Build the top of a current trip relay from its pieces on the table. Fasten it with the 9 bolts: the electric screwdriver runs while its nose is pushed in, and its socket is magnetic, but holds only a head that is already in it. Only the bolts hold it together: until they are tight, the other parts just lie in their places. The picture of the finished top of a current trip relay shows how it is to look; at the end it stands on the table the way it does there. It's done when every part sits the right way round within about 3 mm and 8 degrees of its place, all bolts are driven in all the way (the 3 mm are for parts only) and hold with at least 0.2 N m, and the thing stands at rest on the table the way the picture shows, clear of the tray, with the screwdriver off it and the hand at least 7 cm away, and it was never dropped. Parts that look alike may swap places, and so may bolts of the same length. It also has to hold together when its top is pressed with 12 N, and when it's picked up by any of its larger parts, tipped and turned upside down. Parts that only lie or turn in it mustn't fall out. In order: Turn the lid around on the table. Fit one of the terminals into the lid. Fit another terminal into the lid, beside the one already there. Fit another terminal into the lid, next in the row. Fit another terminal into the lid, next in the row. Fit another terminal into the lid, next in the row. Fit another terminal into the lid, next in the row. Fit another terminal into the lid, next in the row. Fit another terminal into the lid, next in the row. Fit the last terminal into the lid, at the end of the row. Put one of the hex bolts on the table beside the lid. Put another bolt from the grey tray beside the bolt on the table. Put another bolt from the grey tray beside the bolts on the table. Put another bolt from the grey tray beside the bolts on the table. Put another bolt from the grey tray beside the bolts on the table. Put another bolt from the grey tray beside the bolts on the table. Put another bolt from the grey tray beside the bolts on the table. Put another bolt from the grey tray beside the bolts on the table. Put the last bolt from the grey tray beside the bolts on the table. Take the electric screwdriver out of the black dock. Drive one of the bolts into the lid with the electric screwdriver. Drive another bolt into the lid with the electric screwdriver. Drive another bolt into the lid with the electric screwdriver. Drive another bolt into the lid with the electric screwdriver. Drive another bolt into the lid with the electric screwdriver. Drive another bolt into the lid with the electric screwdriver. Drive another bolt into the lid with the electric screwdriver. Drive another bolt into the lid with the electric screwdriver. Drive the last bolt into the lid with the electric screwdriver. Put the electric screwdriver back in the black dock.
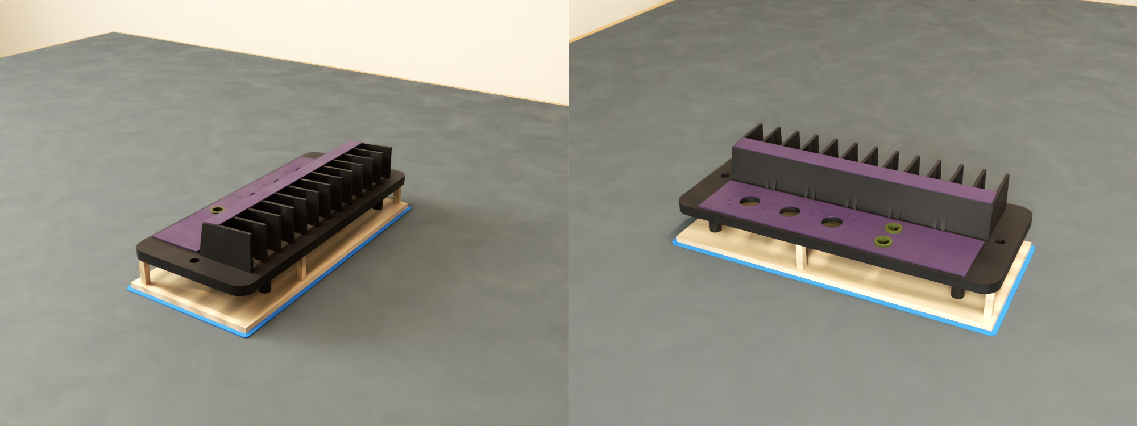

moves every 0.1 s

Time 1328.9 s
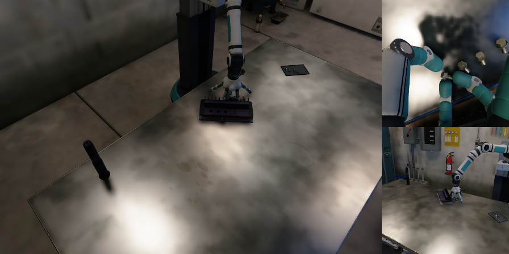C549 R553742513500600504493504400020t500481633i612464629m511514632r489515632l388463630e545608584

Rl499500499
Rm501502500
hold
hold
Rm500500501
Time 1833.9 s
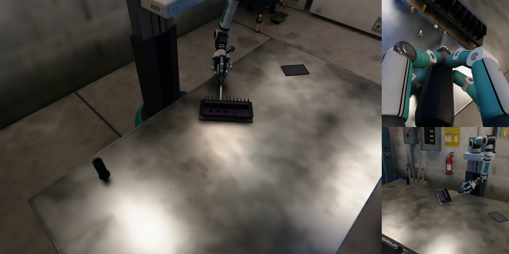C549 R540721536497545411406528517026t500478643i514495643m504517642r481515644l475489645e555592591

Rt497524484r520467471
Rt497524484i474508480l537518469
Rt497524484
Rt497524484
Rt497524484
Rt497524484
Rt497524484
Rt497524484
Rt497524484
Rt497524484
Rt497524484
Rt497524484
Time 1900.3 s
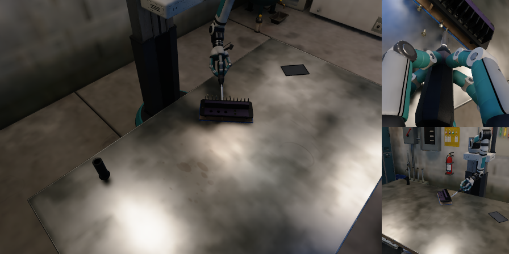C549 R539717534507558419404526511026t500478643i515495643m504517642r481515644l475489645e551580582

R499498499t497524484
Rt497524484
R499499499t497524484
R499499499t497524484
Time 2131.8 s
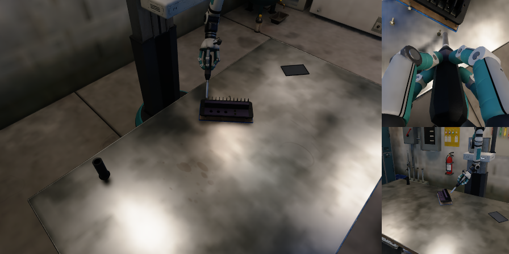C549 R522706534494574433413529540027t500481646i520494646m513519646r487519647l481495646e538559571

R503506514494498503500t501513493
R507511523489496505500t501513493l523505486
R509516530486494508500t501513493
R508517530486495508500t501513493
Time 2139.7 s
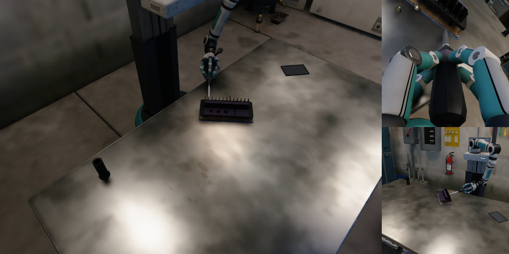C549 R525728544495528404405529513027t500481646i520494646m513519646r487519647l480494646e555613608

R499499494t501513493
R499499494t501513493
R498498495t501513493
R498498496t501513493
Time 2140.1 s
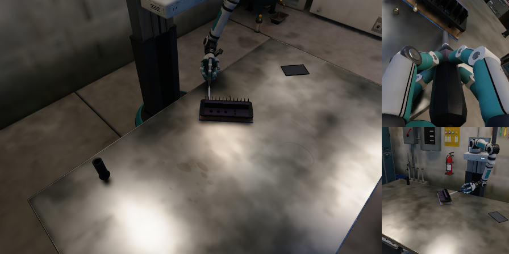C549 R525728542495528404405529513027t500481646i520494646m513519646r486519647l480494646e556613604

Rt501513493
R499499497t501513493m477473475r528477476
Rt501513493
Rt501513493i472519477
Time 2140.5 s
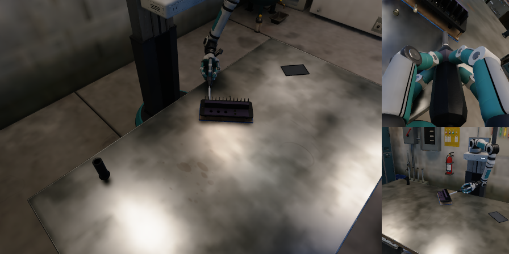C549 R525728541496528404405529513027t500481646i520494646m512519646r486519647l480494646e556613603

Rt501513493
Rt501513493
Rt501513493
Rt501513493
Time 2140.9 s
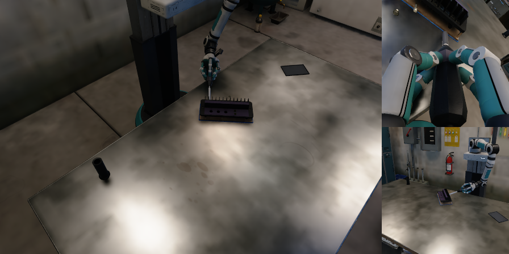C549 R525728541496528404405529513027t500481646i520494646m512519646r486519647l480494646e556613603

Rt501513494
Rt501513494
Rt501513493
R499499499t501513493m478473475
Rt501513494m478473476r528478477
Rt501512494i473518478
R498499498t501512494
R498498499t501512493m479473476l522505486
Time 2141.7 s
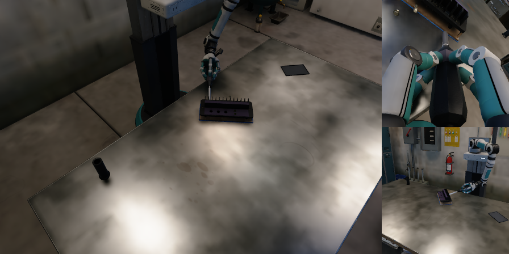C549 R525728541496528404405529513027t500481646i520494646m512519646r486519647l480494646e556613604

Rt501512494l522505487
Rt501512494
Rt501513493i472518477m478473475r528477476l523505486
Rt501513493
R499498498t501513493
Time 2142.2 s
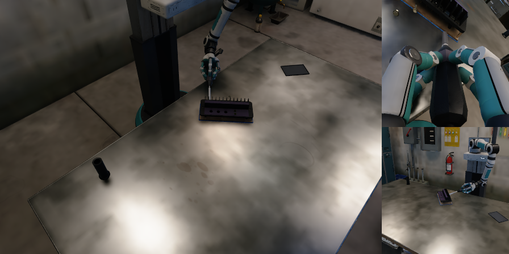C549 R525728541496528404405529513027t500481646i520494646m512519646r486518647l480494646e556613604

Rt501513493m478472475
R498499499t501513493l524506485
Rt501513493
Rt501513493
Rt501513493
Rt501513493
Rt501513493
Rt501513493
Rt501513493
Rt501513493
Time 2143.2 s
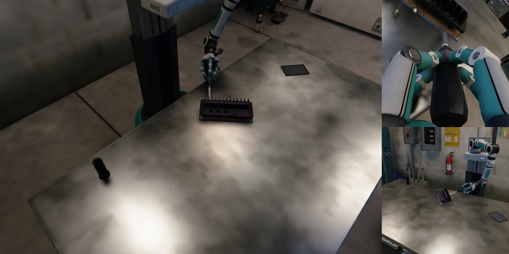C549 R525728541496528404405529513027t500481646i520494646m513519646r486518647l480494646e556612603

Rt501513493r529477475
Rt501513493
Rt501513493
Rt501513493
Rt501513493
Rt501513493
Rt501513493
Rt501513493
Rt501513493
Rt501513493
Rt501513493
Rt501513493
Rt501513493
R499499499t501513493
Rt501513493
Rt501513493
Rt501513493
Rt501513493i472519476
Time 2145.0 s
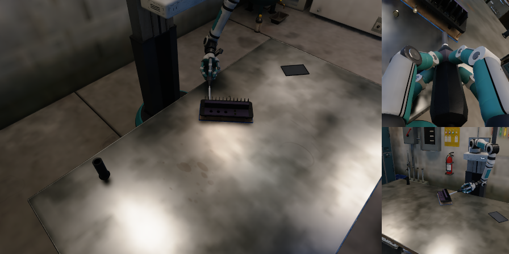C549 R525728541496528404405529513027t500481646i520494646m513519646r486519647l480494646e556612603

Rt501513493
Rt501513493
Rt501513493
Rt501513493
Rt501513493m478472474
Rt501513493
Rt501513493
Rt501513493
Rt501513493
Rt501513493
Rt501513494
Rt501513494
Rt501513494i472519477
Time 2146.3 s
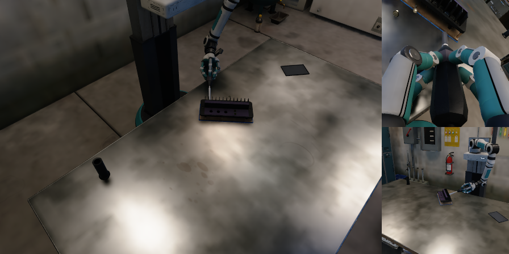C549 R525728541496528404405529513027t500481647i520494646m513519646r486519647l480494646e556612603

Rt501513493
Rt501513493m478472475r528477476l523505486
Rt501512493i473518478
Rt501512494m479473476r528478477
Rt501512494l522505487
Rt501513493i472518477m478472474r528477475l524506485
R498498500t501513493
R497494501502500500500t501513493
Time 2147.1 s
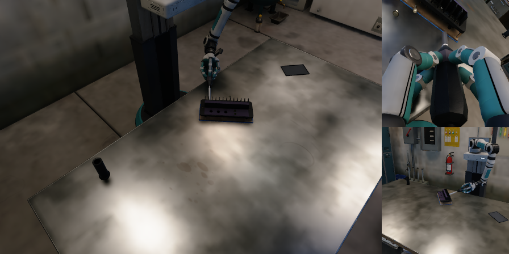C549 R525727541496528404405529513027t500481646i520494646m513519646r486518647l480494646e556612603

R498486502507500499500t501514493
R499480501511500499500t501514493r529476475
R499477500513500499500t501514493
R498478498513500500500t501514493i472519477
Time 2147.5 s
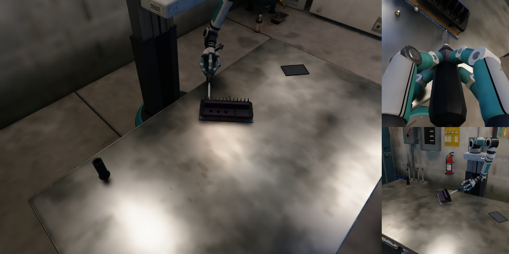C549 R525720542496544410405528518027t500480646i520494646m513519646r486518647l480494646e556598600

R499481498511500500500t501513493r529477475
R499486499508500499500t501513493m479472475
Rt501513493
R499497500501500500500t501513493
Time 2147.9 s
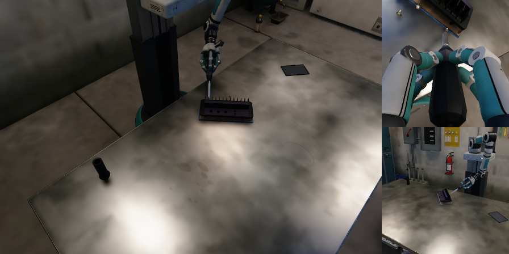C549 R525716541496552415406526520027t500480646i520494646m513519646r486518647l480494646e553585594

R499499501t501513493
Rt501513493
Rt501513493
Rt501513493
Rt501513493
Rt501513493
Rt501513493
Rt501513493
Rt501513493
Rt501513493
Rt501513493
Rt501513493
Rt501513493
Rt501513493
Rt501513493
Rt501513493
Rt501513493
Rt501513493
Rt501513493
Rt501513493
Rt501513493
Rt501513493
Rt501513493
Rt501513493
Rt501513493
Rt501513493
Rt501513493l523505485
Rt501513493
Rt501513493
Rt501513493
Rt501513493m478472475
Rt501513493l524505485
Rt501513493
Rt501513493
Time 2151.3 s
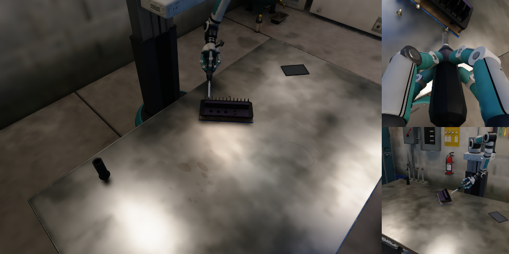C549 R525716542496553415405526520027t500480646i520494646m513519646r486518647l480494646e553585594

Rt501513493
Rt501513493
Rt501513493
Rt501513493
Rt501513493
Rt501513493
Rt501513493
R499501500498500500500t501513493
R499507503494501500500t501513493
R499514505490501500500t501513493
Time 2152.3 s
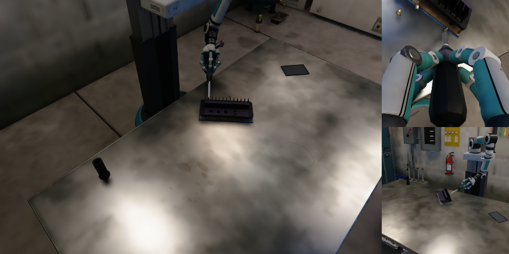C549 R525718542496548412406527519027t500480646i520494646m513519646r486518647l480494646e554588596

R499520507486501501500t501513493
R499523507484501501500t501513493
R499518504488501501500t501513493
R499511500493500500500t501513493
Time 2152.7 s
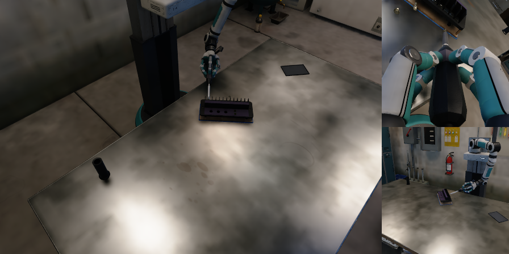C549 R525726544494530405406529515027t500480646i520494646m513519646r486518647l480494646e556608606

R499504497497500500500t501513493
R498501497t501513493
Rt501513493
Rt501513493
Rt501513493m479472475
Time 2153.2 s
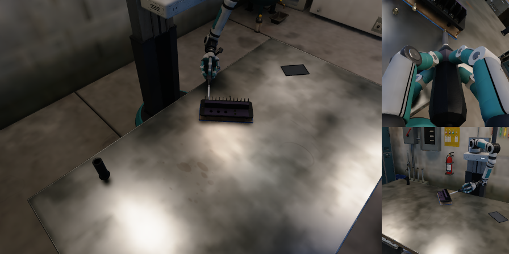C549 R525727543494529404406529515027t500480646i520494646m513519646r486518647l480494646e556611606

Rt501513493
Rt501513493
Rt501513493
Rt501513493
Rt501513493
Rt501513493
Rt501513493
Rt501513493
Rt501513493
Rt501513493
Rt501513493
Rt501513493l524506486
Rt501513493
Rt501513493
Rt501513493i472519478l524506485
R499499499t501513493
